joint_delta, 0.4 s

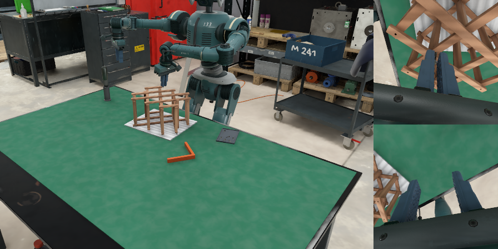R joints 89 66 -79 104 91 -99 58, 441 -339 301, 1 0 -100, -35 -94 0, 46. L joints 82 23 -87 97 91 -80 -25, 426 4 224, -8 -22 -97, 99 -15 -5, 6. Torso joints 445. Base. Camera 1646 1192 821, -69 -58 -44, -64 76 1

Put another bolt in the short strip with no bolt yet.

R507498504497505491500500 L458404531378540574345494 T493 B500500500
